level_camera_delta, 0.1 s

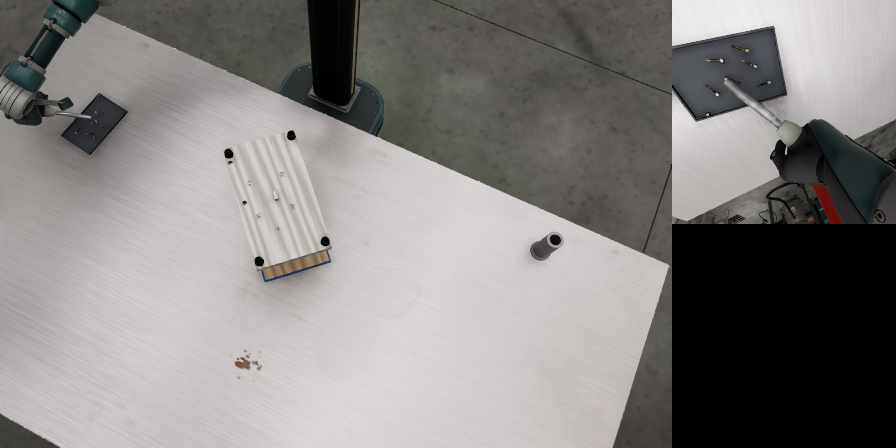R -740 1241 736, -23 46 86, -25 82 -51, 0, tips 35 64 102, 20 38 68, 5 37 68, -9 33 63, -22 31 61. Base. Camera 1310, 1 95 31, 100 -1 0

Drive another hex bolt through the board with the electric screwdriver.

R499512532504513496500t499501499i500508491m501506489r499509492l499510487 B500500500
